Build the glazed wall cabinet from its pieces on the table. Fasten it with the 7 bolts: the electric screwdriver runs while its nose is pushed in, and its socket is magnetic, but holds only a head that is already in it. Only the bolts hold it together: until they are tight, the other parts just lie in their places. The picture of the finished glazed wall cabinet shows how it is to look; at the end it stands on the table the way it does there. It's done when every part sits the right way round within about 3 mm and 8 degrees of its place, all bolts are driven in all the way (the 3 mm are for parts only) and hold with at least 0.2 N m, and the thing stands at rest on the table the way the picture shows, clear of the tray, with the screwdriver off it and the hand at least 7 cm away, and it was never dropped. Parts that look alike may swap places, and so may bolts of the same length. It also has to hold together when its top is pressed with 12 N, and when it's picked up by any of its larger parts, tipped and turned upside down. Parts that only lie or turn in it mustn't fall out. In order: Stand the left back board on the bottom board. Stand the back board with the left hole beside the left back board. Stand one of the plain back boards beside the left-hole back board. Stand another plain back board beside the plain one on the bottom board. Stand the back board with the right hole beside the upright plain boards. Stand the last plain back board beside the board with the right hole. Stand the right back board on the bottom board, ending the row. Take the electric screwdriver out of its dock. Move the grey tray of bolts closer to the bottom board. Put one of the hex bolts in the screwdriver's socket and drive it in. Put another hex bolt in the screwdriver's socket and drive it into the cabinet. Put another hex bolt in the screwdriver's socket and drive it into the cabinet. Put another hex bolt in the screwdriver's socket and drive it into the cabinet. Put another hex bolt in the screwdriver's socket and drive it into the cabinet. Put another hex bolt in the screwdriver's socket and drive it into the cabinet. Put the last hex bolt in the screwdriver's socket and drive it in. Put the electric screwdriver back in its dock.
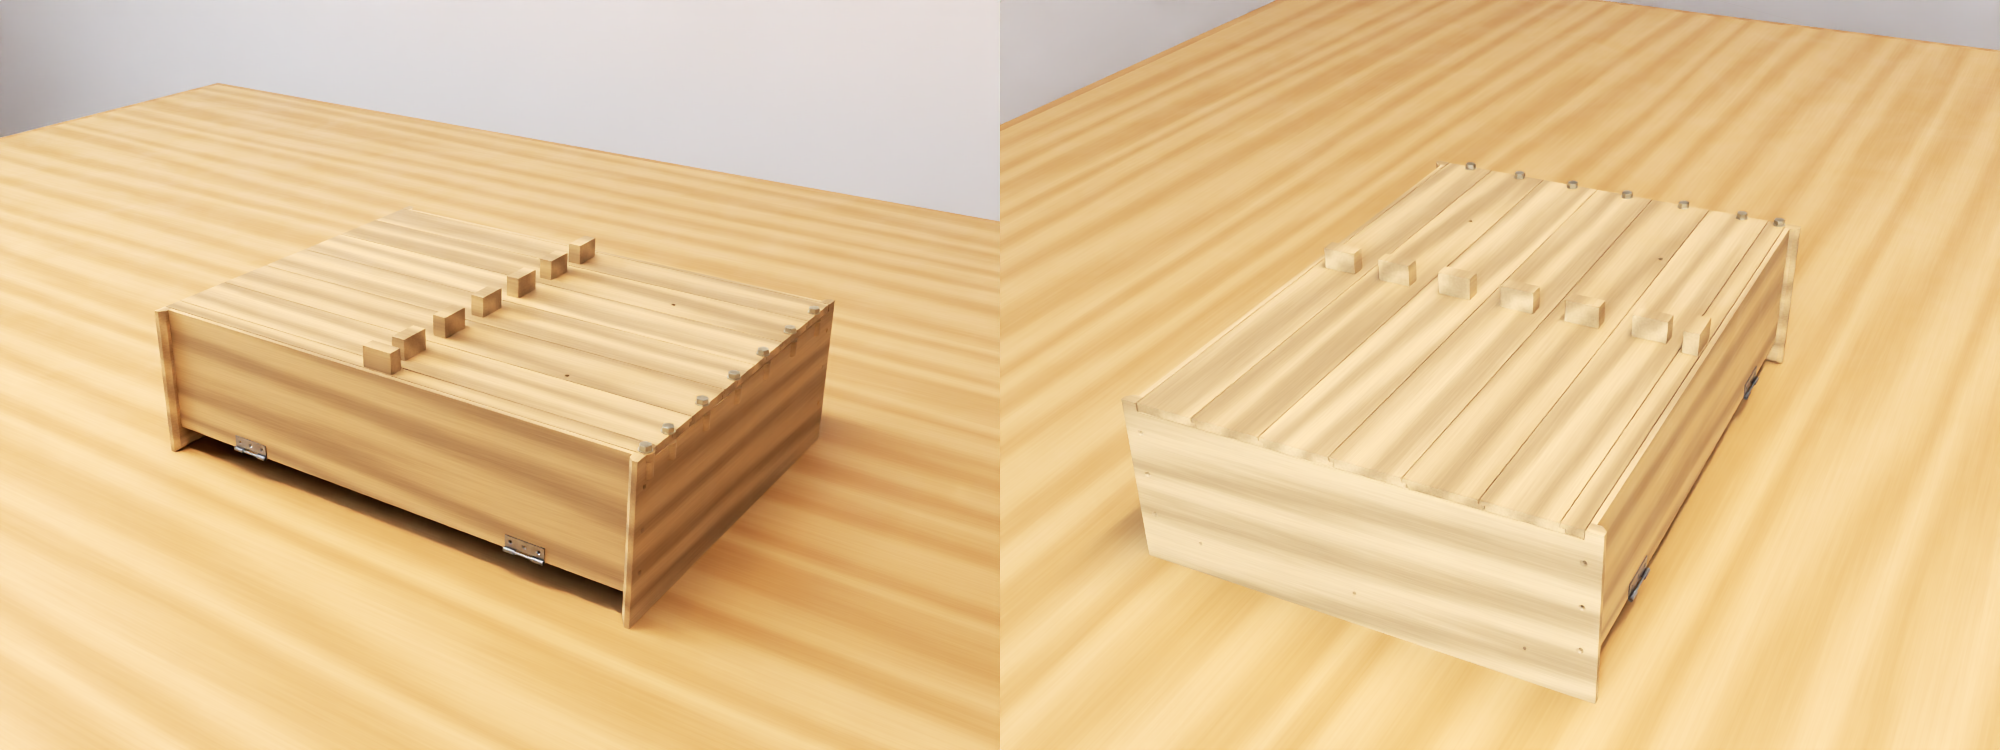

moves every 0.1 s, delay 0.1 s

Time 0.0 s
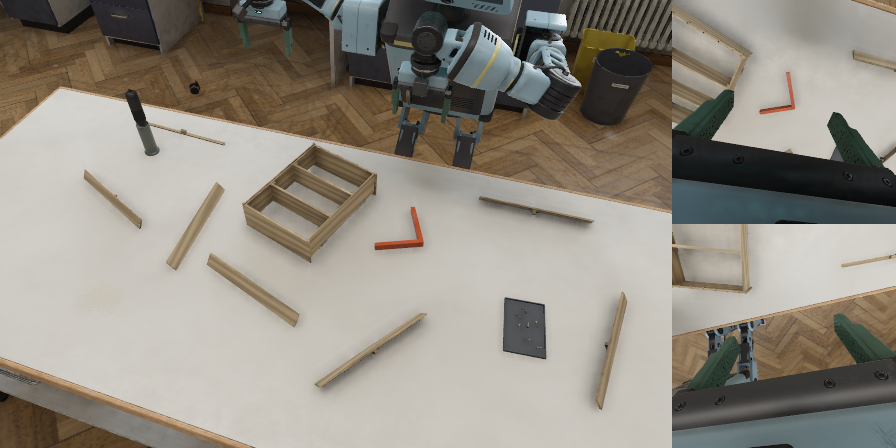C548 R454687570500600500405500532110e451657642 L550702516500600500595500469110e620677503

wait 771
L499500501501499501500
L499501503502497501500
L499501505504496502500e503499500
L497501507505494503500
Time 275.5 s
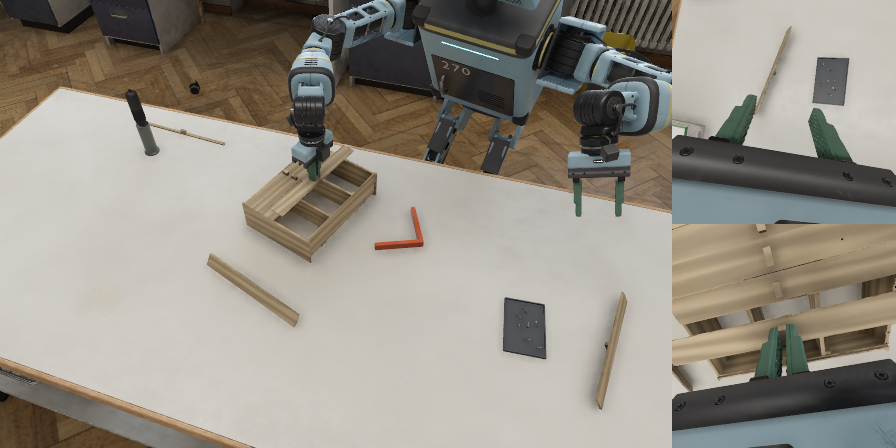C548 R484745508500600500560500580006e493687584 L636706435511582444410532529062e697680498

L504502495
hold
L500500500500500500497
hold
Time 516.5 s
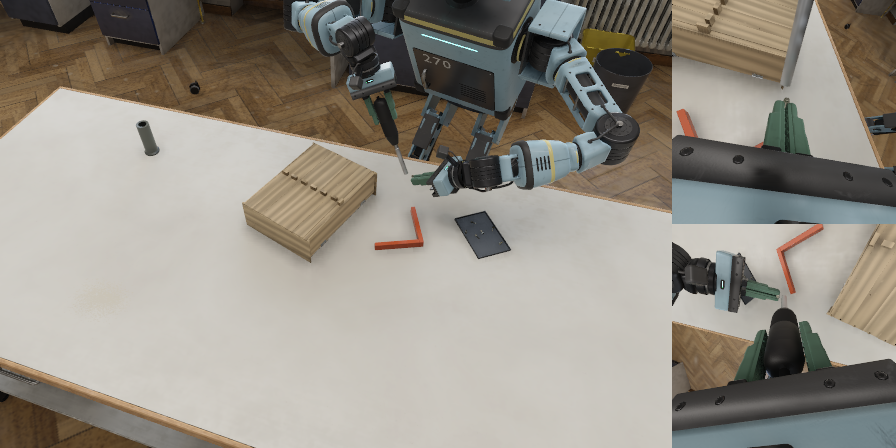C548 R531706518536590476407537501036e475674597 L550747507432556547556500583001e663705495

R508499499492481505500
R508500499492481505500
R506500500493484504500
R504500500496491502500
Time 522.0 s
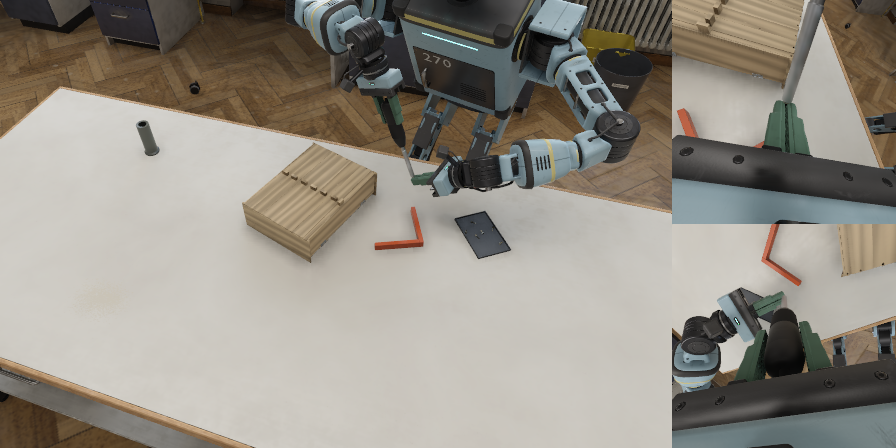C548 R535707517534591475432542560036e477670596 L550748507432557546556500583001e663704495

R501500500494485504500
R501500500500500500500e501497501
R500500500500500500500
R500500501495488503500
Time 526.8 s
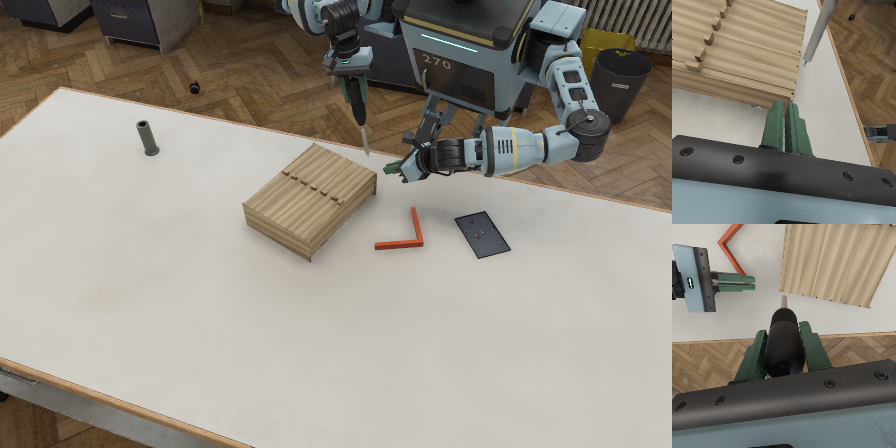C548 R511703536517598487406520529036e469668610 L530745516436563545558500582005e642700493

R463499529508518507500 L459504522497500497500
R467501525507516507500 L460505522497500497500
R473502519505512506500e496496516 L460503522498501498495
R483506512503508504500 L460502521498501497500
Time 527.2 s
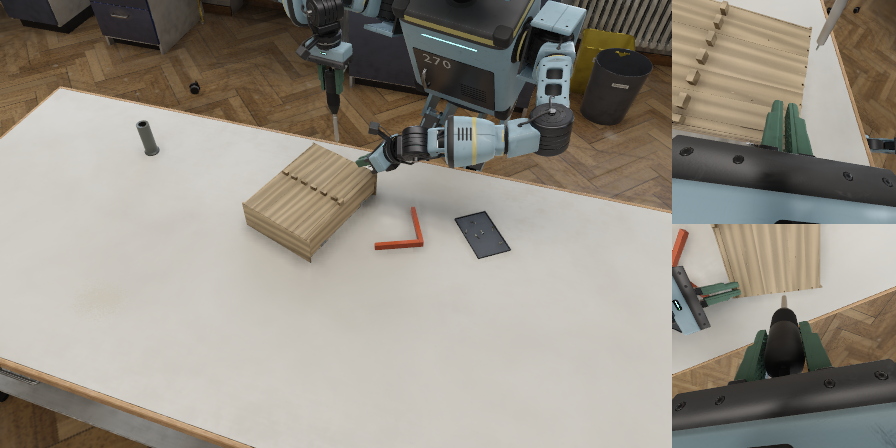C548 R495704548504600496416505554036e465666620 L512747526440567544559500581005e621697496

R492509505501504502500 L459502521498500497500
R498509501 L464504519498500498500e460498521
R500506500 L472507514
R500503500 L483509508499500499500
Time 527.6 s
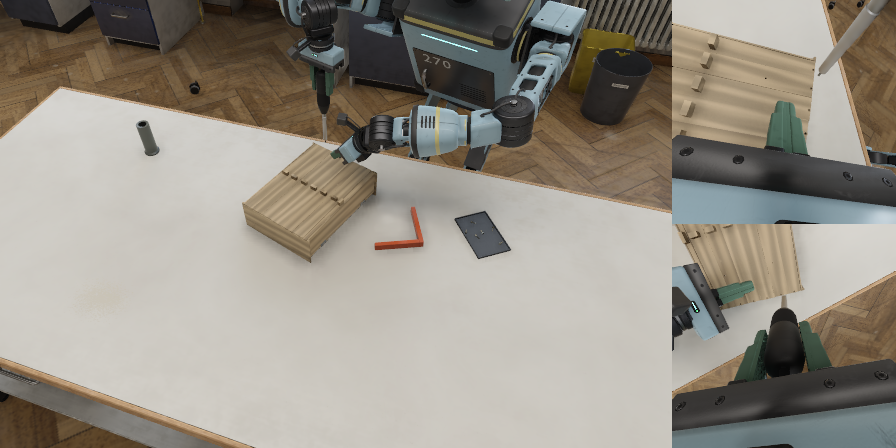C548 R490707551500600499420501560036e464666623 L495748535443570543560499580000e602697504

R500503500 L494512503
L499510500
R500500500 L500508499
L500504500
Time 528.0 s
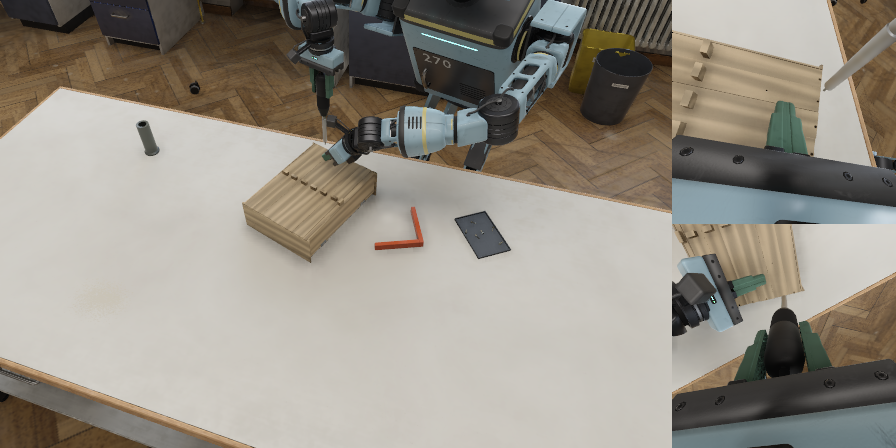C548 R490709551500600499420501560036e464667623 L490753537444571542560499580000e597699508

L500502500
L500501500
L500501500
hold
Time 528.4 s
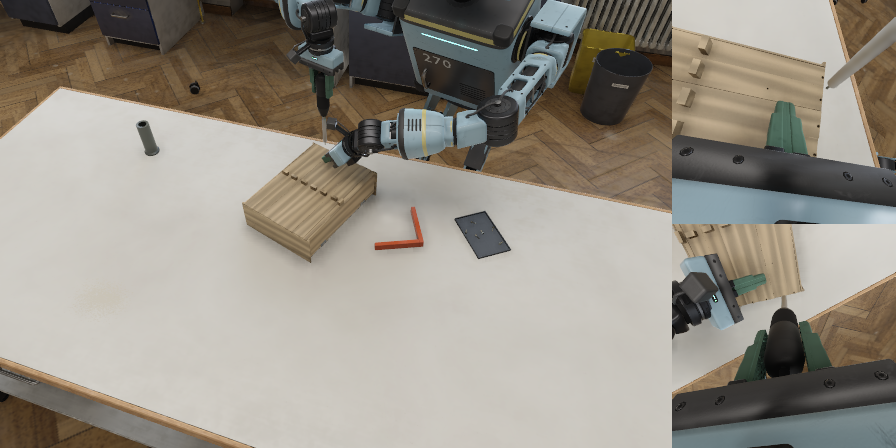C548 R490709551500600499420501560036e464667624 L490754537444571542560500580000e597700508

hold
hold
hold
hold
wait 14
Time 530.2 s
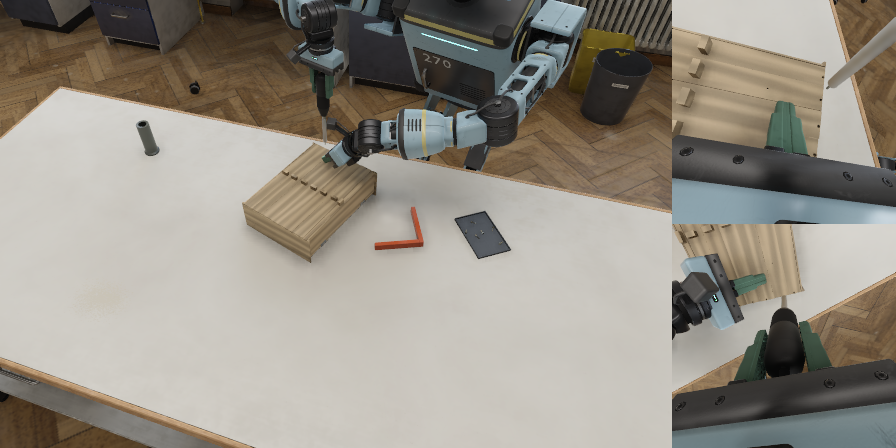C548 R490709551500600499420501560036e464667624 L490754537444571542560500580000e597700508

hold
hold
hold
hold
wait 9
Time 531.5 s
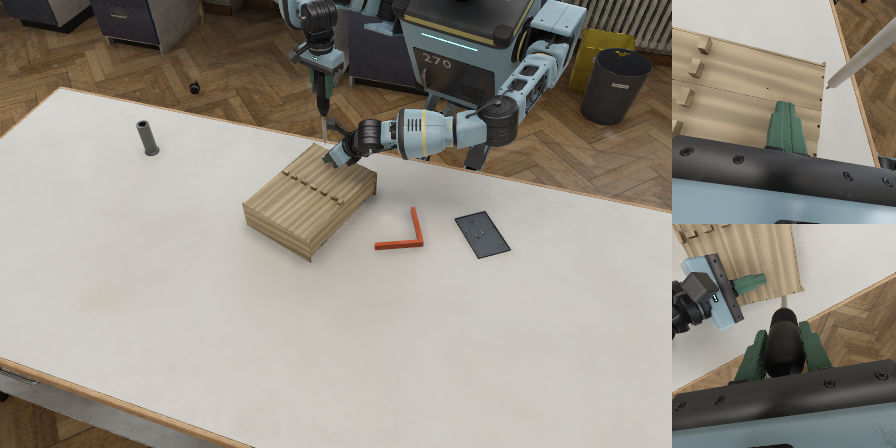C548 R490709551500600499420501560036e464667624 L490754537444571542560500580000e597701508

hold
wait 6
R500499500
R499500501
R497501502
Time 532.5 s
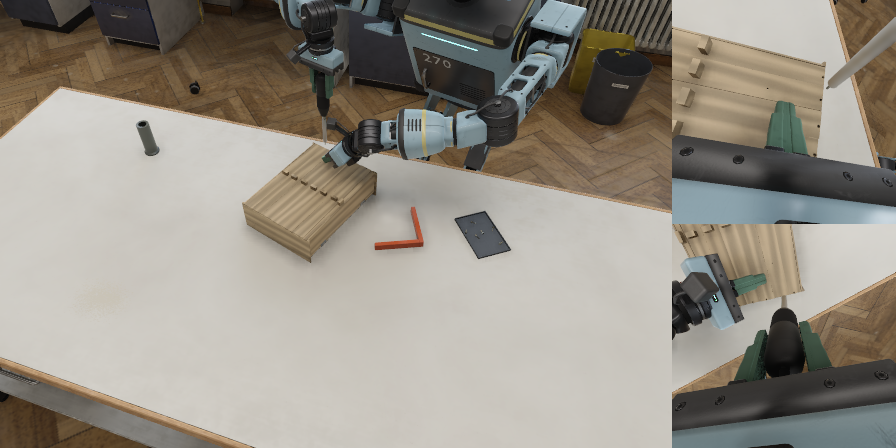C548 R490709551500600499420501560036e464667624 L490754537444571542560500580000e597701508

R496502503
R496502504
R497502504
R496502503
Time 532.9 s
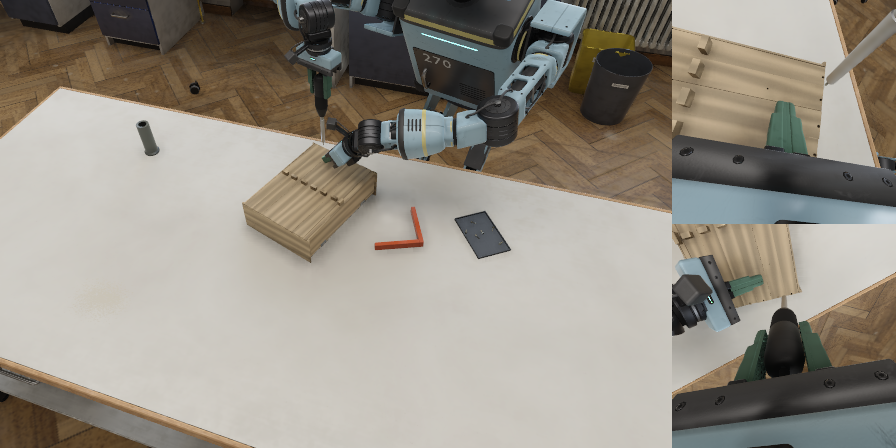C548 R488710553500600499420501560036e463668625 L490754537444571542560500580000e597701508

R496502503
R496502503
R496501503
R496501502
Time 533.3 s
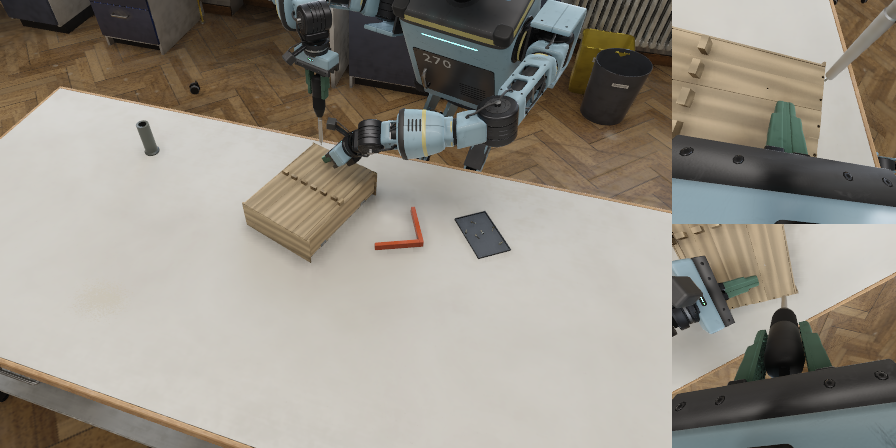C548 R486712554500600499420501560036e462669627 L490754537444571542560500580000e597701508

R496502502
hold
R499500501
hold
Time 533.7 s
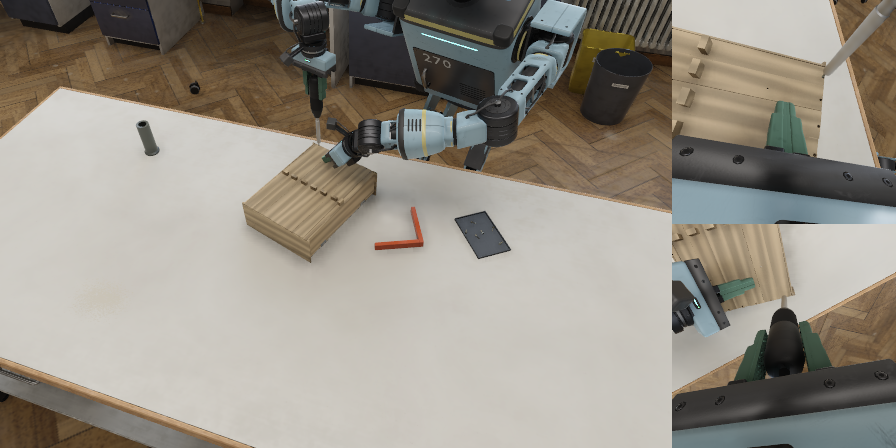C548 R485713555500600499420501560036e462670628 L490754537444571542560500580000e597701508

R500500500
hold
hold
R501499500
hold
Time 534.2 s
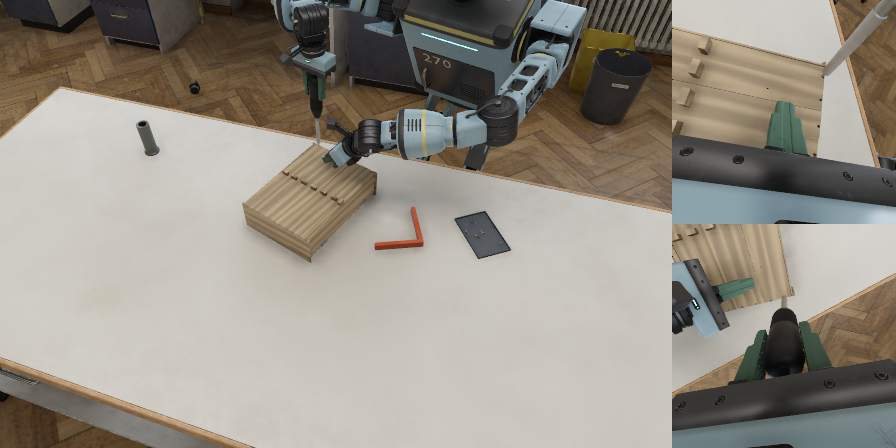C548 R485713555500600499420501560036e462670628 L490754537444571542560500580000e597701508

R501499501
hold
R500499501
R499499501
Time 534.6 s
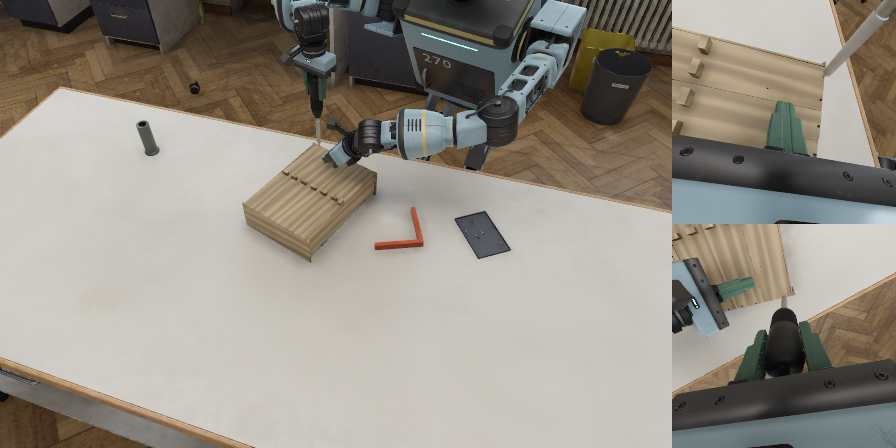C548 R485713555500600499420501560036e462670628 L490754537444571542560500580000e597701508

R499499500
R499499499
hold
R501499499
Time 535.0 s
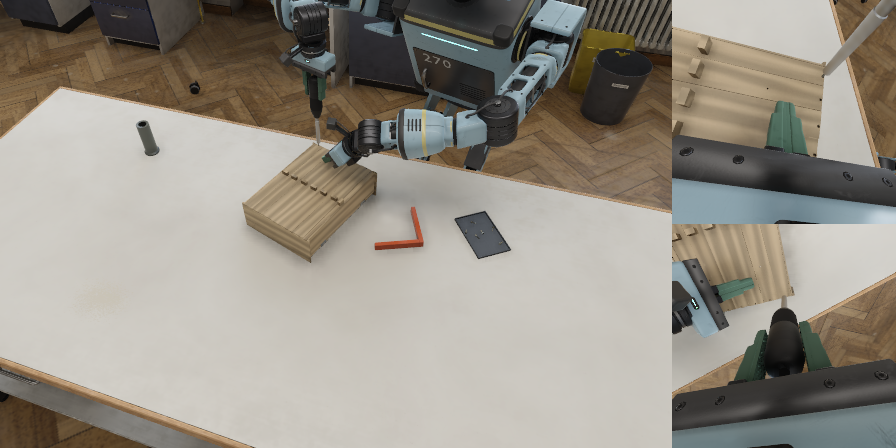C548 R485713555500600499420501560036e462670628 L490754537444571542560500580000e597701508

R502499500500500501500
hold
R500499501
R498499501
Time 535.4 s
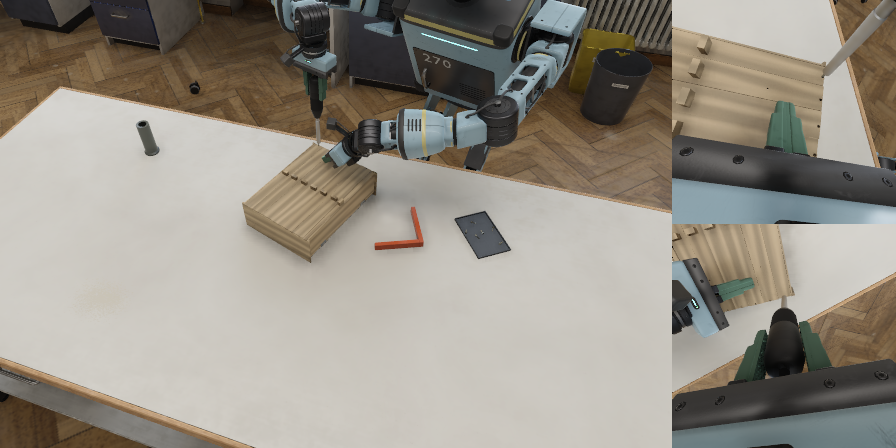C548 R485713555499600499420500560036e462670628 L490754537444571542560500580000e597701508

hold
hold
hold
R501500500
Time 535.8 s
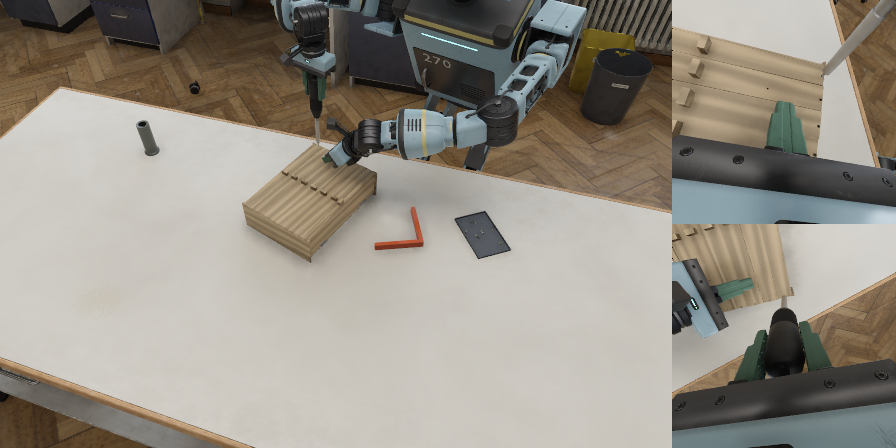C548 R485713555500600499420501560036e462670628 L490754537444571542560500580000e597701508

hold
hold
R501499500
R501500500
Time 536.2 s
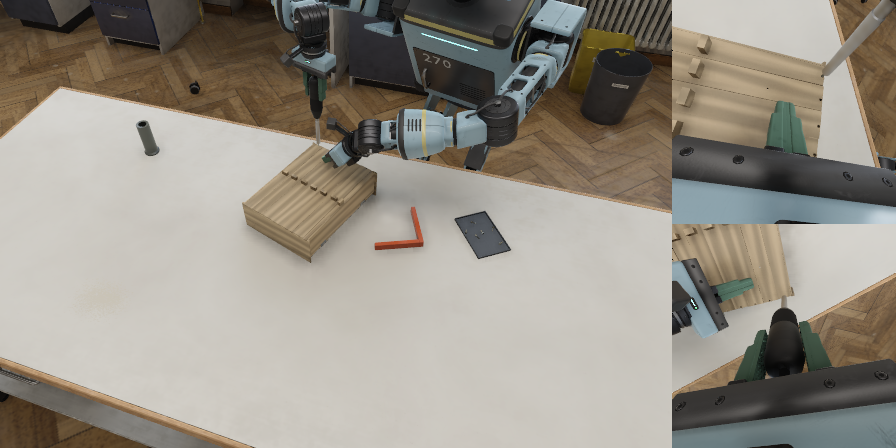C548 R485714555499600499420500560036e462670628 L490754537444571542560500580000e597701508

R500501500
hold
R499500501
hold
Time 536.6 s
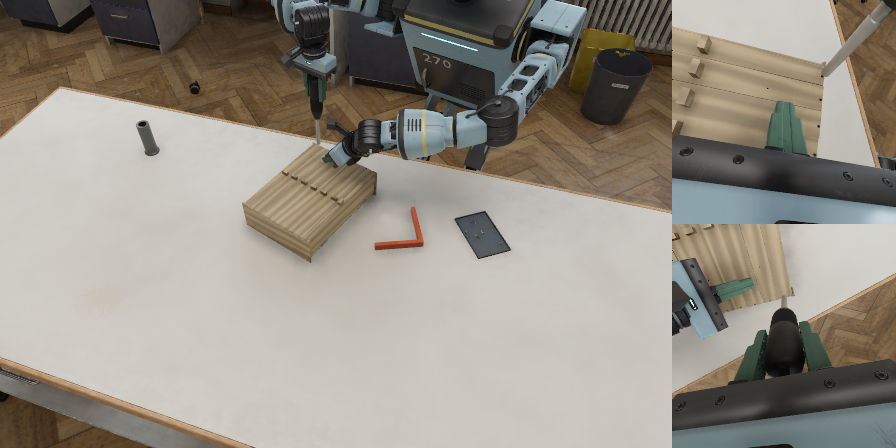C548 R485714555499600499420500560036e462671628 L490754537444571542560500580000e597701508

R500500500
hold
hold
R501500500
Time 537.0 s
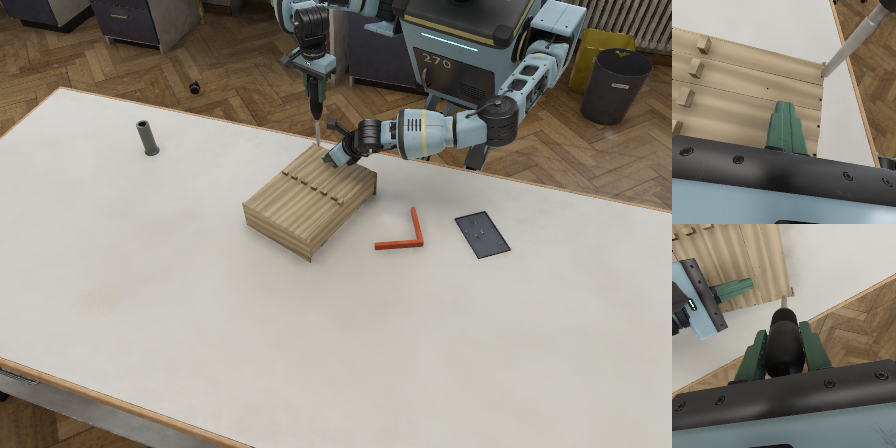C548 R485715555499600499420500560036e462671628 L490754537444571542560500580000e597701508

hold
R500500501
hold
R499500501
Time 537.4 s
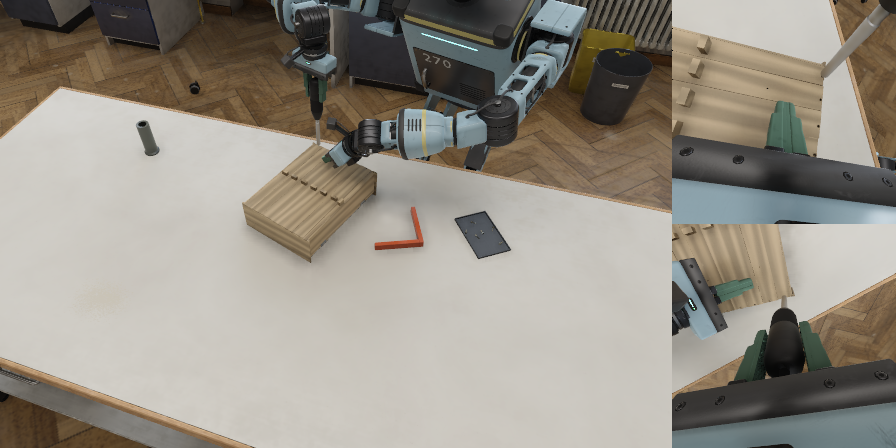C548 R485715555499600499420500560036e462671628 L490754537444571542560500580000e597700508

R499500500
R499500499
R500500498
hold
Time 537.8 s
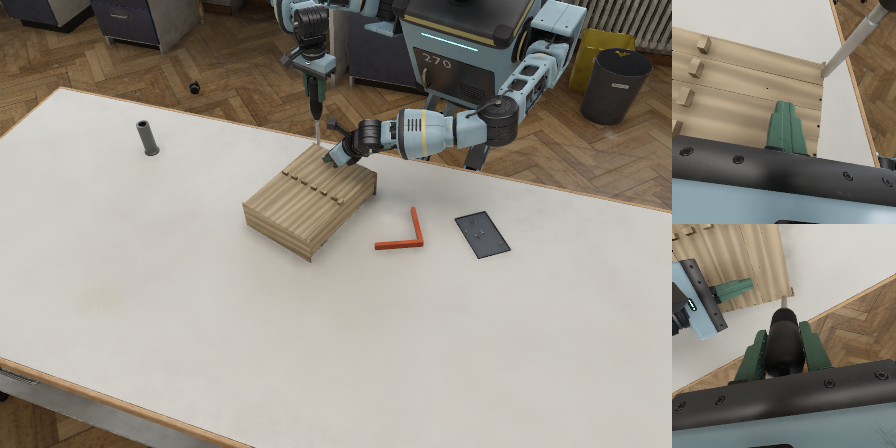C548 R485715555500600499420501560036e461671628 L490754537444571542560500580000e597701508

R501500500
R502500501
R500500501
R498500501
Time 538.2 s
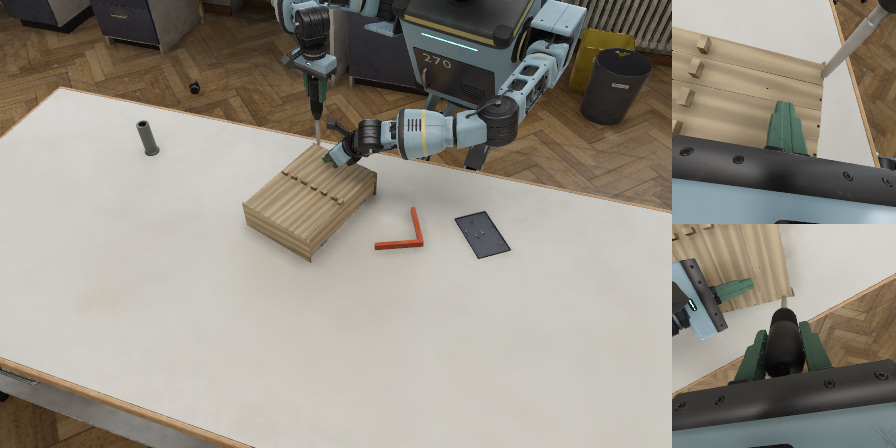C548 R485715555499600499420500560036e462671628 L490754537444571542560500580000e597701508

hold
hold
R500500500
hold
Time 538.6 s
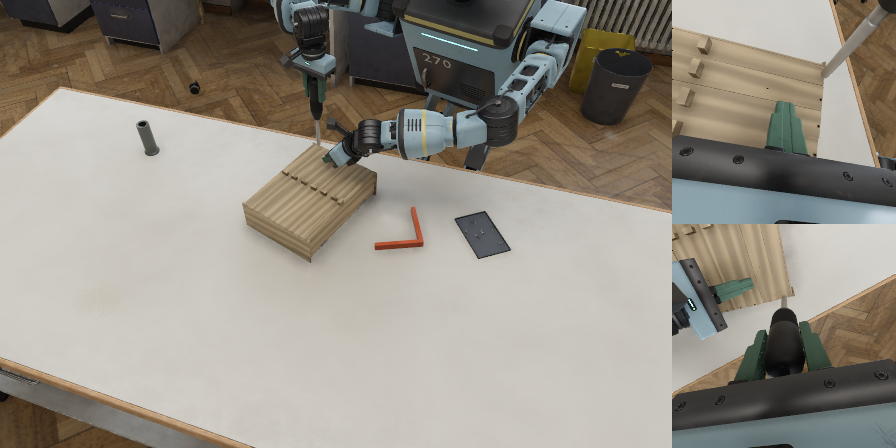C548 R485715555500600499420501560036e461671628 L490754537444571542560500580000e597701508

R500501500
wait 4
R500502500
hold
R500499500
hold
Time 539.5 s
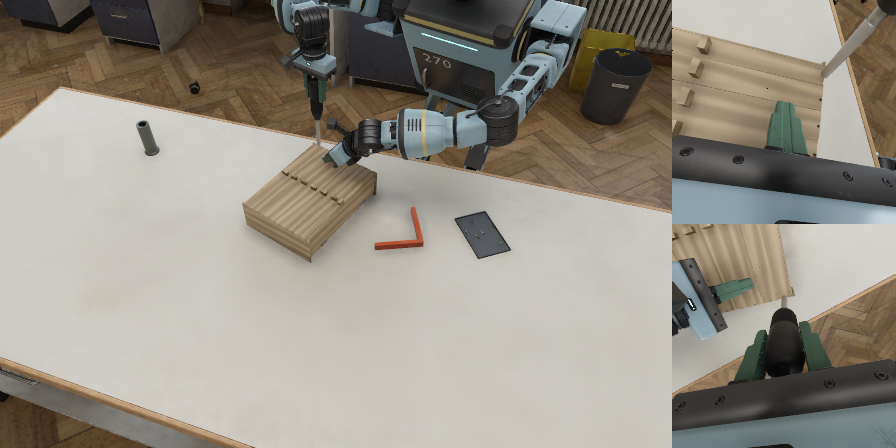C548 R485715555500600499420500560036e461671628 L490754537444571542560500580000e597701508

hold
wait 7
R499501500
R499503500
R499504500
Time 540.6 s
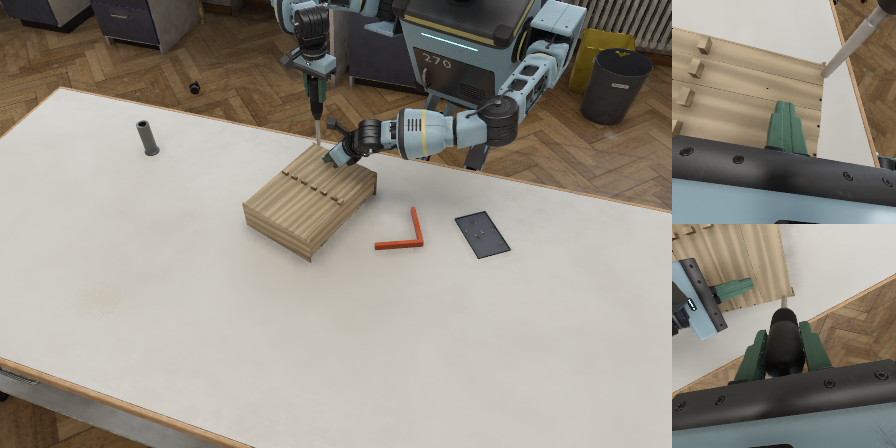C548 R485715555500600499420501560036e461671628 L490754537444571542560500580000e597700508

R500504500
R500504500
R499505500
hold
